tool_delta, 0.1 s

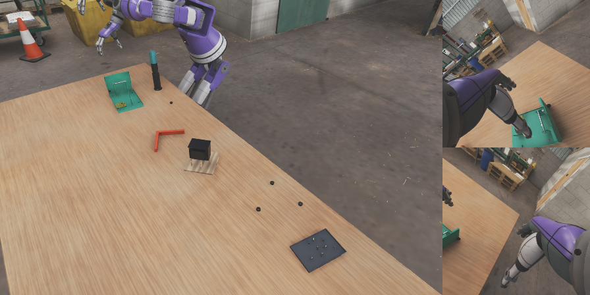R -707 461 1704, 0 100 0, -79 0 -61, 96, tips 15 -12 123, 21 106 124, 4 106 125, -13 107 122. L -574 583 1465, -1 100 0, 77 0 64, 96, tips 15 9 124, 21 -103 125, 4 -103 125, -12 -103 122. Base. Camera 845, 0 65 76, 100 0 0

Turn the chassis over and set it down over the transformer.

R500500500500500500500 L483515522499500517500t500500500i500501500m500500500r500500500 B500500500
